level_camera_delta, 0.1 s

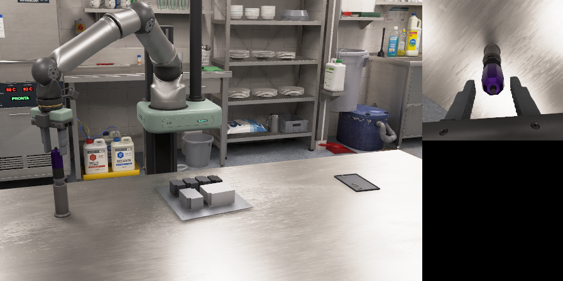R -440 388 1179, 1 100 2, 92 0 -39, 46. Base. Camera 595, 0 29 96, 100 -2 0

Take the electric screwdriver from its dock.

R501522501500500500500
